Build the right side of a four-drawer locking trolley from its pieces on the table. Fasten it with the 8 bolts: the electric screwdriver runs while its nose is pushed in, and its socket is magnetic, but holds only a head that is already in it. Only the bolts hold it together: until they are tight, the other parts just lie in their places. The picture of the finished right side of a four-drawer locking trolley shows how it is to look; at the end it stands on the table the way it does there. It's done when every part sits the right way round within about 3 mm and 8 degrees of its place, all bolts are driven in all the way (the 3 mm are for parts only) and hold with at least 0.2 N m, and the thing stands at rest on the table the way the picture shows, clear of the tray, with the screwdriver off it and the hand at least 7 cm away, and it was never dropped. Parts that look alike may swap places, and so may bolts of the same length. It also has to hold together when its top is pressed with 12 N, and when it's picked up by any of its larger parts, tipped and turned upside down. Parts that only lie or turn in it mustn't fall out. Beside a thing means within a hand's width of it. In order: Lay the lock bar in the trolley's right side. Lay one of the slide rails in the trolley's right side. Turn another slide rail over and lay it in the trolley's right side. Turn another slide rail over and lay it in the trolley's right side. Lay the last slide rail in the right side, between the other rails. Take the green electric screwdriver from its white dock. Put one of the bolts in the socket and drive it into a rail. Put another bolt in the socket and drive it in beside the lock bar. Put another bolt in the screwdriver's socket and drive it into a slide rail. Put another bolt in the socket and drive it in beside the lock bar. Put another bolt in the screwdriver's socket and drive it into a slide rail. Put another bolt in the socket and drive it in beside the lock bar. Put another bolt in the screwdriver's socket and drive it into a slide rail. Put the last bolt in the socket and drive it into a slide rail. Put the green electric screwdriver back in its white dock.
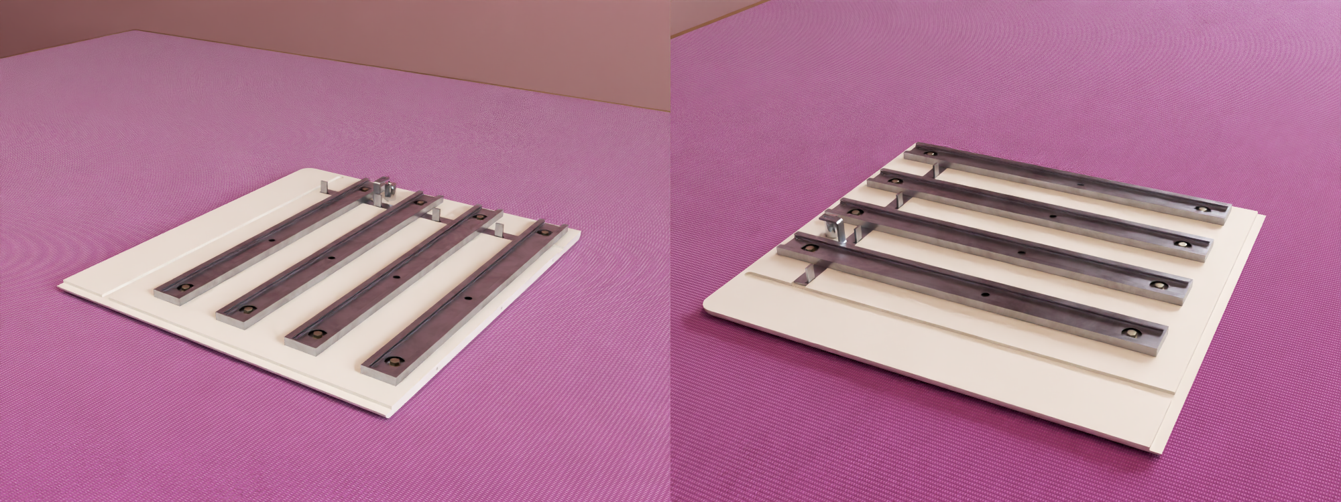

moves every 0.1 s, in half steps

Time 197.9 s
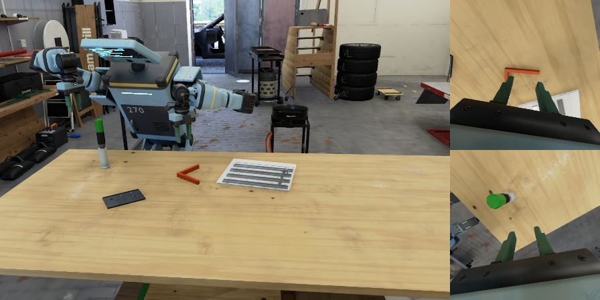C520 R330596647500600500455500411038e275548702 L451630638501600499575500566047e518594664

L407470517501522503500e427496420
L403472516499522502504e423474423
L402468513500524500500e419452430
L402466513500524500500e414446439
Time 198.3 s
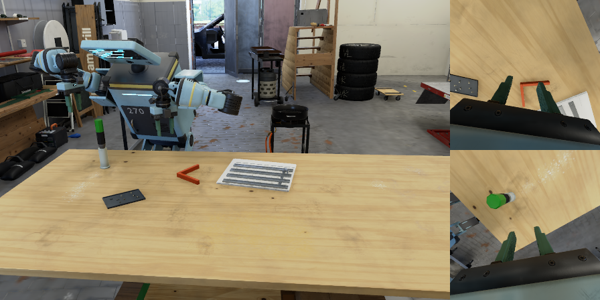C520 R330596647500600500455500411038e275549702 L428623642501600500587500550051e501589647

L403470514500522500500e412450449
L404472512502524501500e411448457
L405470510501524503500
L405470515499522502500
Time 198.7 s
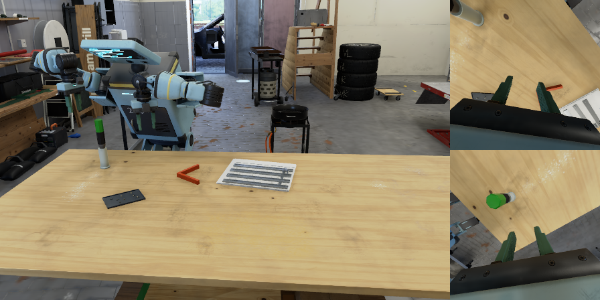C520 R330597647500600501455501411038e275549702 L407617645501600500594499534051e481579637

L403466516499522502500e403454480
Re500498500 L402470518500524500500e404446489
L401468515500524500500
L403470516500524500504
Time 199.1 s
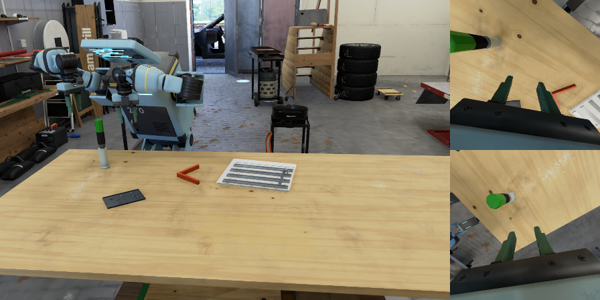C520 R330597648500600501455501411038e275549702 L385610648502600500599498517051e459570634

L402464513499522502500
L403470514499522502497e404476512
L406474513499522502500
L412480513499522502500
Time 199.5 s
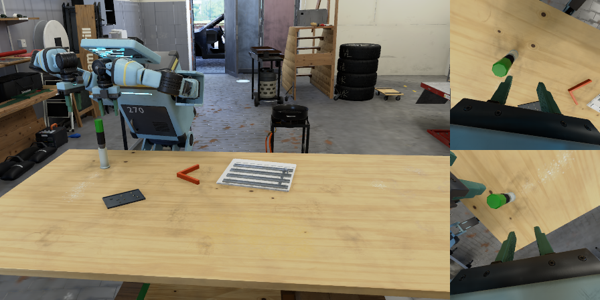C520 R330596647500600500455500411038e275548702 L364603651501600499600499500052e438564637

L432492512500516500500
L453502506499512502500
L473510503
L489514502
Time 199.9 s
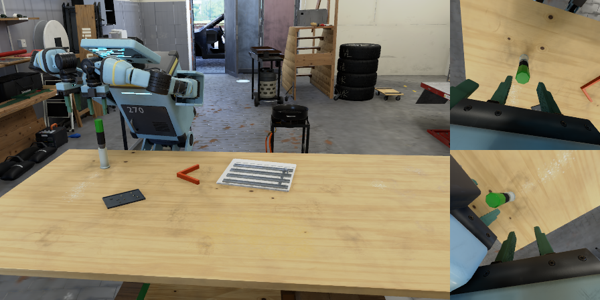C520 R329596647500600500456501410038e275549702 L354602653500600500600500491052e428565639

L495512502
L497510501
L500508500
L502508501499500491500
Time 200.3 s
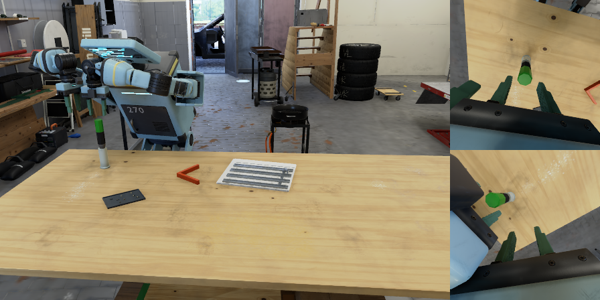C520 R329597647501600500456500410038e274549702 L353603653497600500599503490052e428566639

L502506501
L500506500
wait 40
L500510500
L500518500
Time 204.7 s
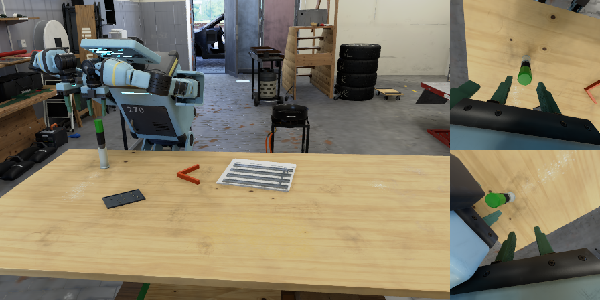C520 R329597647501600500456500410038e274549702 L353603653497600500599503490052e428566639

L500534500499500491500
L500550500499502491500
L500560500499502491500e490520498
L500566500
